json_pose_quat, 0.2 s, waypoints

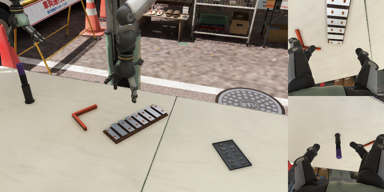R 448 -320 271, 16 6 -99, -37 93 0, 83, tips 0 -55 145, 23 101 130, 0 46 147, -23 100 132. L 617 288 198, 8 -4 -100, 54 84 1, 110, tips 0 65 145, 23 -96 135, 0 -63 147, -23 -103 129. Base. Camera 1493 639 808, -80 -24 -56, -29 96 1
{"right": {"position": [0.448, -0.320, 0.271], "rotation": [0.085, -0.189, 0.978, 0.016], "gripper": 0.083, "thumb": [0.000, -0.055, 0.145], "index": [0.023, 0.101, 0.130], "middle": [0.000, 0.046, 0.147], "ring": [-0.023, 0.100, 0.132]}, "left": {"position": [0.617, 0.288, 0.198], "rotation": [0.046, 0.278, 0.959, -0.008], "gripper": 0.110, "thumb": [0.000, 0.065, 0.145], "index": [0.023, -0.096, 0.135], "middle": [0.000, -0.063, 0.147], "ring": [-0.023, -0.103, 0.129]}, "base": [0.000, 0.000, 0.000]}

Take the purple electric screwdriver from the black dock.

{"right": {"position": [0.456, -0.317, 0.270], "rotation": [0.040, -0.341, 0.939, 0.004], "gripper": 0.069, "thumb": [0.000, -0.047, 0.145], "index": [0.023, 0.102, 0.130], "middle": [0.000, 0.041, 0.147], "ring": [-0.023, 0.103, 0.129]}, "left": {"gripper": 0.111, "index": [0.023, -0.100, 0.131], "middle": [0.000, -0.064, 0.147]}}
